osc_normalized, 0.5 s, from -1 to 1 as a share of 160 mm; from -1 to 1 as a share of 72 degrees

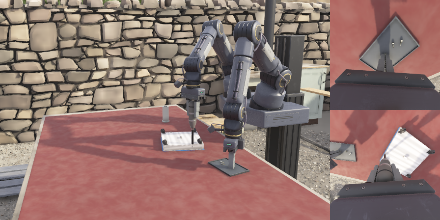R 460 161 175, 1 1 -100, 38 -93 -1, 36. L 392 409 15, 0 0 -100, -66 -75 0, 2. Base. Camera 980 1454 531, -28 -93 -24, -96 29 -2

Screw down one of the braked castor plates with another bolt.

[0.000, 0.000, 0.000, 0.000, 0.000, 0.000, 1.00, 0.095, -0.055, 0.155, -0.025, 0.004, -0.035, 1.00, 0.000, 0.000, 0.000]
